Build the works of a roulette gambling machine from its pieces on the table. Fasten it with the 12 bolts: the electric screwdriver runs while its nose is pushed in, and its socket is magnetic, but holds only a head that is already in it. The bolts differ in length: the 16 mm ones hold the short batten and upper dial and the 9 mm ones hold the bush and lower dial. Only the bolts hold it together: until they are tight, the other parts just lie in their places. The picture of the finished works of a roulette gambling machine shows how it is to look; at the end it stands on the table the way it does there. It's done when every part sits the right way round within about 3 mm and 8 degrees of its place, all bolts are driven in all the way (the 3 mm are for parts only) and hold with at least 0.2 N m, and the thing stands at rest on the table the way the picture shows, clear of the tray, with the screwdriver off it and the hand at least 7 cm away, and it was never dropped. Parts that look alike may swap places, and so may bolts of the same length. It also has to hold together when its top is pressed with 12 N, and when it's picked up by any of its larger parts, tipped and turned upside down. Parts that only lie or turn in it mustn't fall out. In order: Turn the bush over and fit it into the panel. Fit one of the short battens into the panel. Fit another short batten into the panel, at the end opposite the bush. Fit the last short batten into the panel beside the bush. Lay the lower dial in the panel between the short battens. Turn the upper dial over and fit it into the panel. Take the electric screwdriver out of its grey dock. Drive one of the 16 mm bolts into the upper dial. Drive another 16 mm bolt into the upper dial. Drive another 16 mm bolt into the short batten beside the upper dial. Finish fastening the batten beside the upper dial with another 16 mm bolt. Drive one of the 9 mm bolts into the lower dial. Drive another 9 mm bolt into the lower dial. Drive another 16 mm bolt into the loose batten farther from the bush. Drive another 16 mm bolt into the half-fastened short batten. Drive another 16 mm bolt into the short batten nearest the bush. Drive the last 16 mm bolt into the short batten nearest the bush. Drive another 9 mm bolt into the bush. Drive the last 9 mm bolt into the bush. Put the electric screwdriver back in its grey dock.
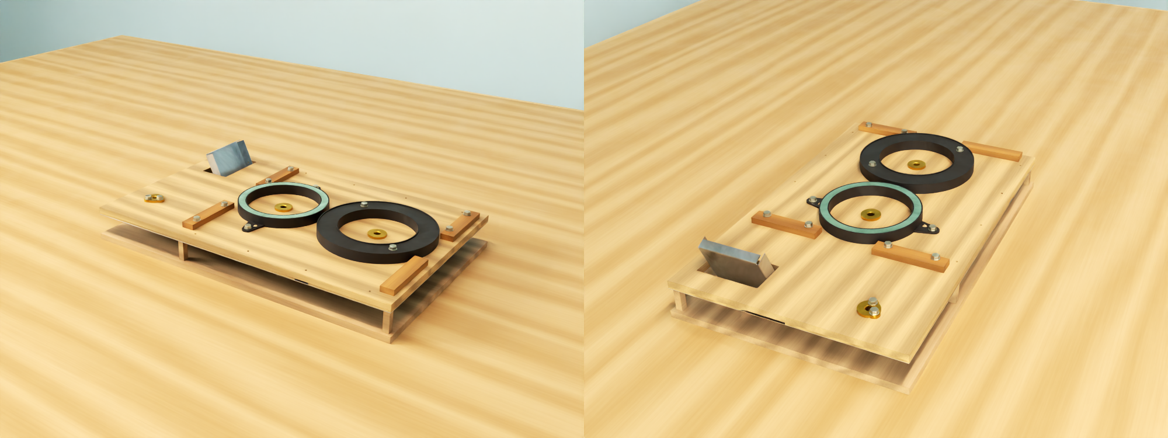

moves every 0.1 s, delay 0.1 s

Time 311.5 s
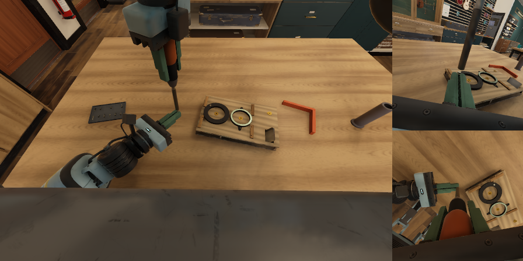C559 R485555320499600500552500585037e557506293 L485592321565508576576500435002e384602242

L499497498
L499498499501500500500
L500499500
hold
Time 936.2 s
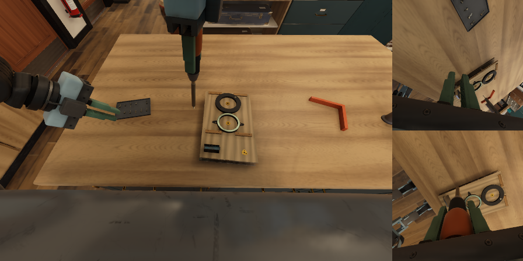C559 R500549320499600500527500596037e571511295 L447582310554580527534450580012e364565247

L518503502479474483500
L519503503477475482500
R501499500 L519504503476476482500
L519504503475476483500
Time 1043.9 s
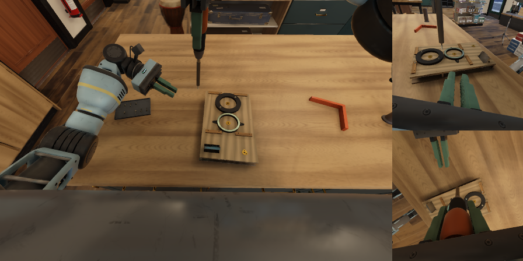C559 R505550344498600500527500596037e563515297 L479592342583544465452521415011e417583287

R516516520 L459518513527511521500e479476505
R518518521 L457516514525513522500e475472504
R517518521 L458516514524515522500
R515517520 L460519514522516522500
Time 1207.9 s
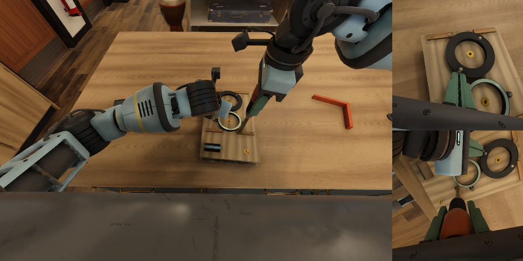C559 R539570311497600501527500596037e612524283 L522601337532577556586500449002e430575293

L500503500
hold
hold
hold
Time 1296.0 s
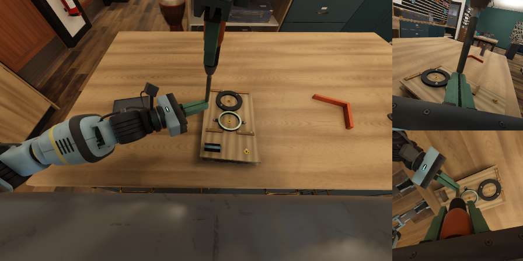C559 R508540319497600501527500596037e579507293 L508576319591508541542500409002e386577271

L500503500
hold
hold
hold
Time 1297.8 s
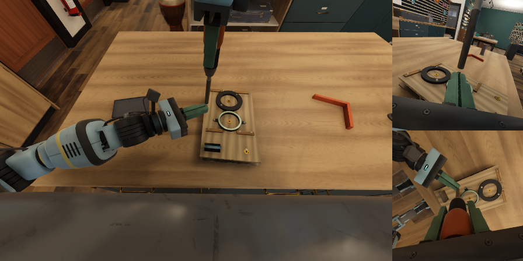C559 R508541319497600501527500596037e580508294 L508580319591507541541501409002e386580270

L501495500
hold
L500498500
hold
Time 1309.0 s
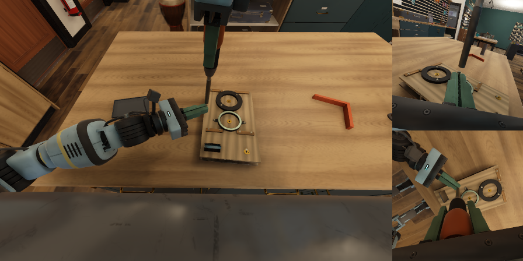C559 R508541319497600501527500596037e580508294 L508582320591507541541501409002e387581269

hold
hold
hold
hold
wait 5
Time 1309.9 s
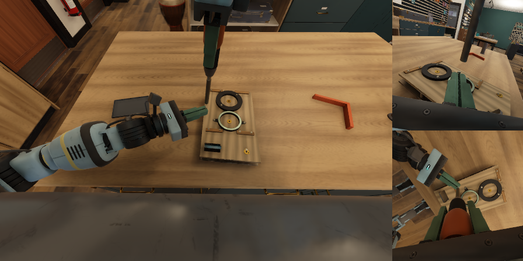C559 R508541319497600501527500596037e580508294 L508583320591507541541501409002e387581269

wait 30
L497500499499500500500
L493499498498500501500
L484502500493499503500
L475505503487498506500
L472508506483497509500
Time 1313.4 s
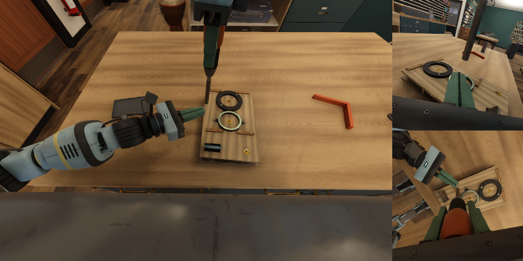C559 R508541319497600501527500596037e580508294 L503584320590513542543495410002e381573269

L471510509479496510500e482449510
L471510511477495511500
L470509513477494512500
L468508514477492512500e496447507
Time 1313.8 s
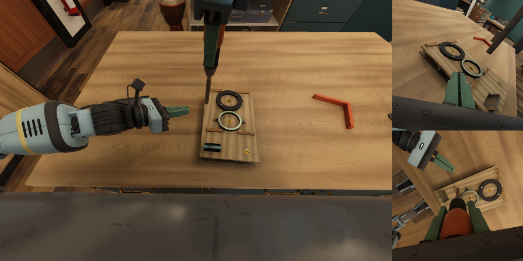C559 R508541319497600501527500596037e580508294 L490587324583539539551474418002e374549273

L465509515476490513500
L461510514473487516500
L457512514472484518500
L456512515473482519500
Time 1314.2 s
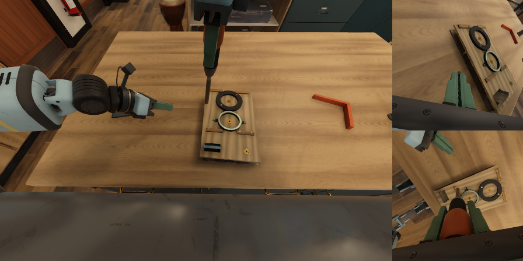C559 R508541319497600501527500596037e580508294 L474592330565569532571460442002e374535274

L456512516474480519500
L455511515476478520500e515483514
L455510514479477522500
L456509514482477523500
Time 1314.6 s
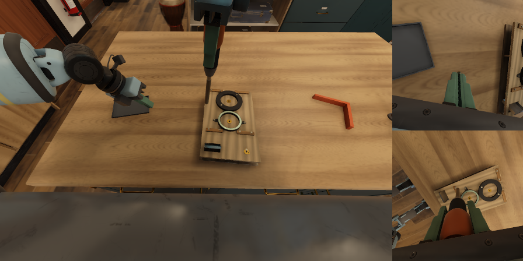C559 R508541319497600501527500596037e580508294 L451597338529594514595472487002e380528279

L460511512485479521500
L468512511489483517500e520494515
L478514508493488513500
L489515504497493507500
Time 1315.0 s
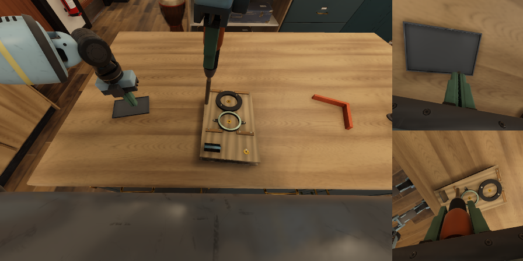C559 R508542319497600501527500596037e580508294 L438602342504600502599495514002e388526286

L496515500499497503500
L499510500
L500505500
L500502500
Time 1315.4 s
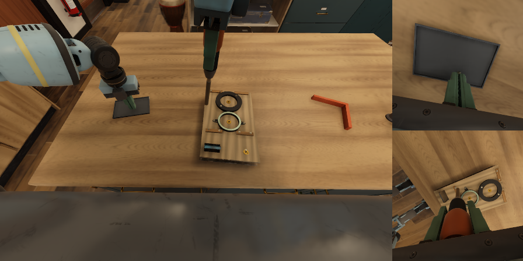C559 R506543321497600501526500597037e579509296 L434608343500600500598500519002e388529287

hold
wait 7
L500501500
L500502500
L500503500
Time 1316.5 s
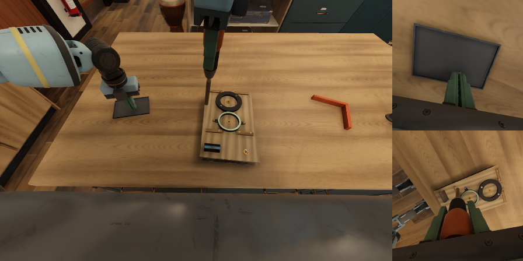C559 R506543321497600501526500597037e579509296 L434609343500600500598500519002e388529287

L499503500
L499503500
L500503500
L500502501
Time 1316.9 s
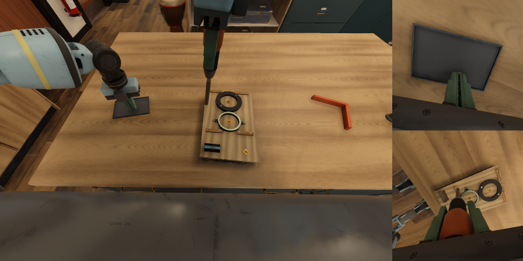C559 R506543321497600501526500597037e579509296 L434610343500600500598500519002e388530287

L501502501
L501502501
L501502501
L500502500
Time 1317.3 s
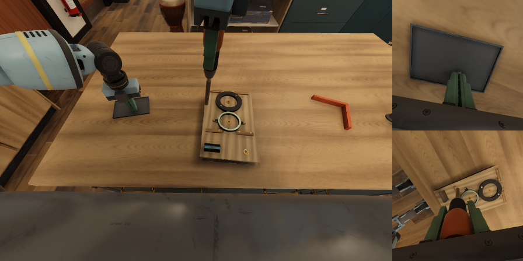C559 R506543321497600501526500597037e579509296 L434611344500600500598500519002e388531287

L500503499
L500503499
L500502499
L500502499
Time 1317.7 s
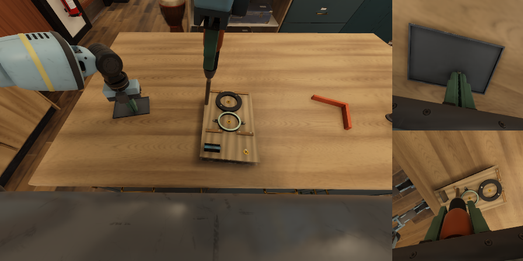C559 R506543321497600501526500597037e579509296 L434612343500600500598500519002e388531288

L500503499
L500500500
hold
hold
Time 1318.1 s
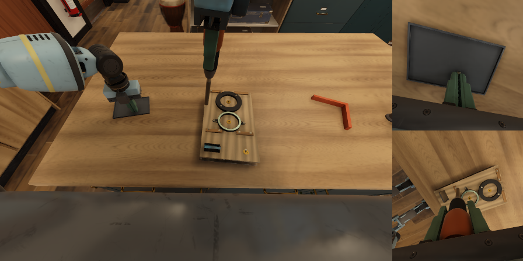C559 R506543321497600501526500597037e579509296 L434612343500600500598500519002e388531288

hold
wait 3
L500500500500500500515
L500500500500500500509
hold
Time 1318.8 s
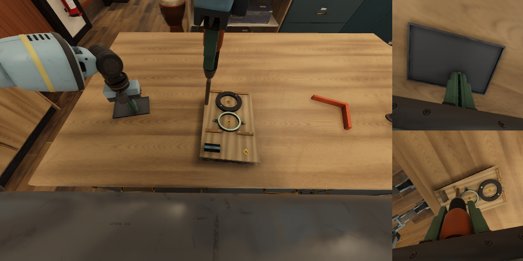C559 R506543321497600501526500597037e579509296 L434612343500600500598500519012e388531288

hold
L500499500
L500495500
L499490500
L499492500
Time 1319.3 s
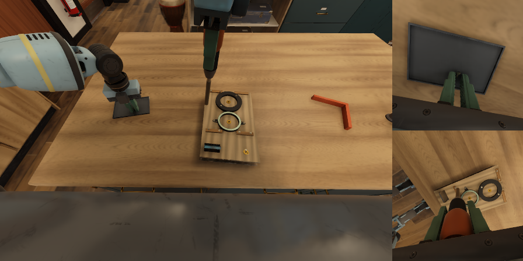C559 R506543321497600501526500597037e579509296 L434611343500600500598500519011e388531287

hold
hold
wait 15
L500500500500501500500
L500502499500503500500
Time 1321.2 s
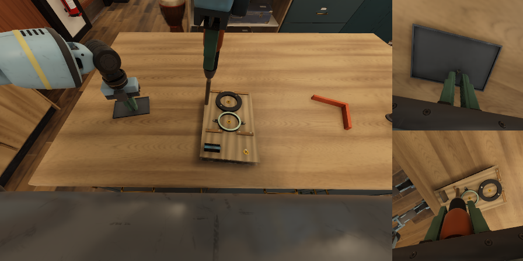C559 R506543321497600501526500597037e579509296 L434610343500600500598500519011e388530287

L500503499500506500500
L500504498500507500500
L500503498501506500500
L500502499
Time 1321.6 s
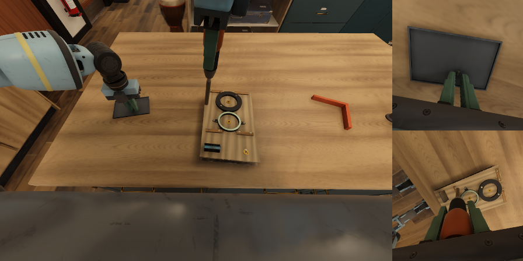C559 R506543321497600501526500597037e579509296 L434611343500600501600500509011e387531287

L500500500500501499500
L500500500
L500500500500500500500
hold
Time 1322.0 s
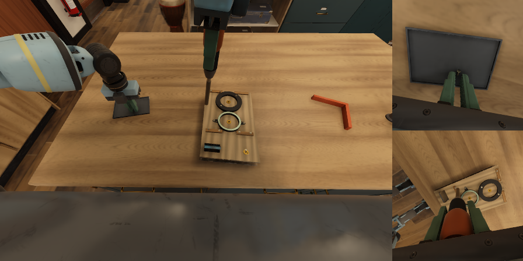C559 R506543321497600501526500597037e579509296 L434611343500600500600500509011e387531287

L500501500
L499502500
L499504500
L499504500
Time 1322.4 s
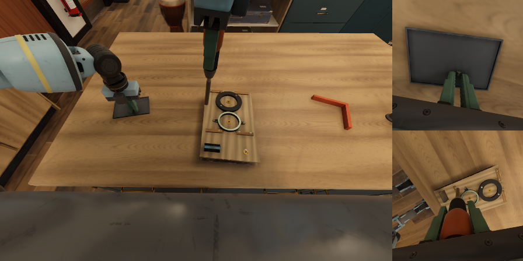C559 R506543321497600501526500597037e579509296 L434612343500600500600500509011e387532287

L499503500
hold
L500502500500500500489
hold
hold
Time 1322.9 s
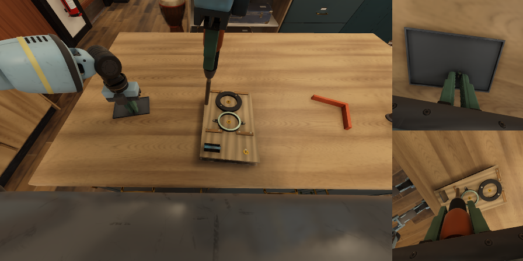C559 R506543321497600501526500597037e579509296 L433613343500600501600500509002e387532287

hold
hold
hold
hold
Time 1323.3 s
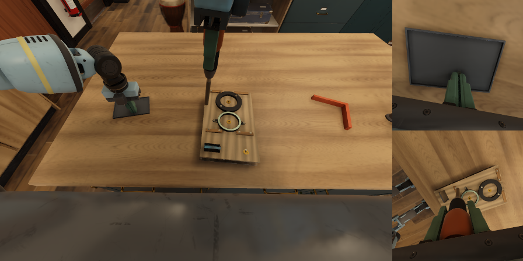C559 R506543321497600501526500597037e579509296 L433613343500600501600500509002e387532287

hold
hold
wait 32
R499499501 L500500499
R494498504 L500497499
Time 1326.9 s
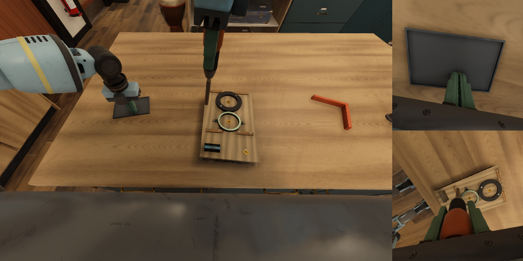C559 R506543321497600501526500597037e578509296 L433613343500600500600500509002e387532287

R487497509 L500493499
R479495516 L500491499
R472494522 L503490499502501498500
R467493525 L512486500506505495500e493492494
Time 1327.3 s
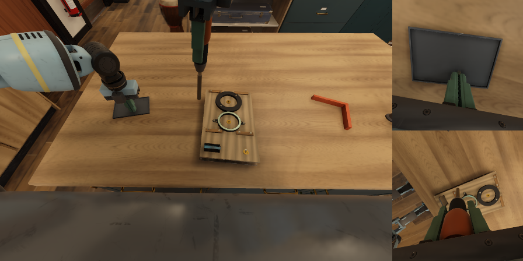C559 R498541328497600500526500597037e567508297 L434609342501600502600498508002e386531286

R470494524 L521483500512509492500
R481498515 L531483498519512487500
R491501507 L539484497525515484500
R495502504 L543484496529517484500
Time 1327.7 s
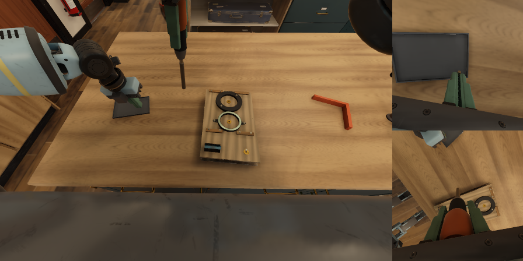C559 R489540334497600501526500597037e554507297 L447602342520594527598482488002e379530279

R496501504 L544484496530516485500e485510486
R496501504 L542484497530515486500
R496502504 L540485498530513488500e491537491
R497502502 L538485497529511490500e495553491
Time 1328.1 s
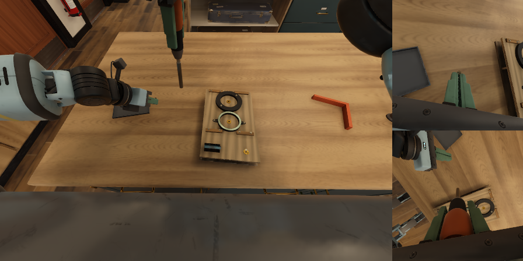C559 R487541336497600501526500597037e552508297 L465595341546569557587478457002e374538275

L534487497528508491500e500555491
R500500500 L532487497528507492500
R501501501 L530487495528506493500
R501501501 L528487494526505493500
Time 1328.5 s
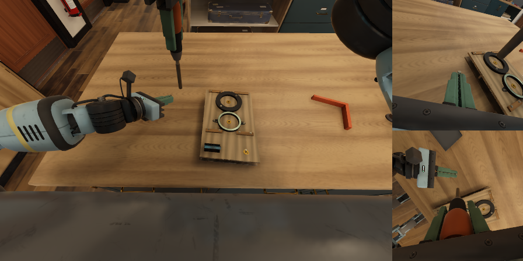C559 R487542337497600501526500597037e551509297 L479589339559536572579491440002e375560272

R500501501 L521490495520503494500
R500501500 L513493497514501496500
L506496498
L502499499502500500500
